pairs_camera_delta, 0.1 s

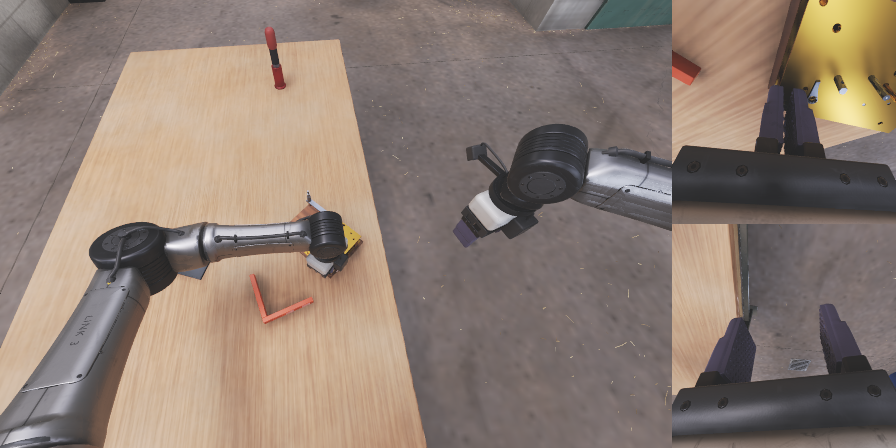R 261 8 479, 0 47 88, 90 -38 20, 60. L -19 102 674, 0 47 88, 57 -73 38, 6. Base. Head 2 62. Camera 703, 0 -47 -88

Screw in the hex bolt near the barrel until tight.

R: position x=+0 y=+1 z=+0 rotation rx=-0.1 ry=-0.1 rz=+0.1 | L: position x=-1 y=+2 z=+0 rotation rx=+0.0 ry=+12.5 rz=+23.9 grip=-2 | base forward=+0 left=+0 turn_left=+0.0 | head pan=-0.1 tilt=-0.1
